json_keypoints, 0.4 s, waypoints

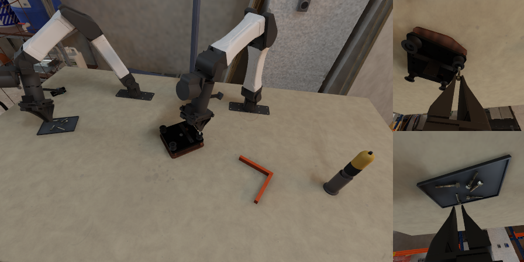R 354 -559 44, 49 12 -87, -25 97 0, 13. L 337 94 98, 25 -18 -95, 61 79 1, 10. Camera 841 160 618, -68 -11 -73, -17 99 1
{"right": {"points": [295.9, -573.1, 148.1, 358.3, -575.1, 44.3, 350.1, -542.7, 44.1]}, "left": {"points": [307.2, 116.1, 212.4, 346.1, 106.1, 98.3, 327.5, 82.0, 98.1]}}

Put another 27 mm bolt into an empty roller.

{"right": {"points": [296.1, -575.1, 138.0, 358.6, -577.0, 34.3, 350.5, -544.6, 34.1]}, "left": {"points": [307.1, 116.2, 212.3, 342.8, 102.3, 98.2, 330.7, 85.8, 98.2]}}
